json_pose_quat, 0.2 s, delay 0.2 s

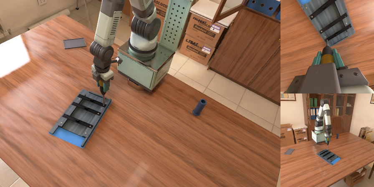R 316 -38 945, 0 0 -100, -13 -99 0, 36. Camera 781 397 1703, -56 -28 -78, -57 81 12
{"arm": {"position": [0.316, -0.038, 0.945], "rotation": [0.000, -0.998, 0.064, 0.000], "gripper": 0.036}}

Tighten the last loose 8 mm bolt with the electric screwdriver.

{"arm": {"position": [0.319, -0.038, 0.945], "gripper": 0.000}}
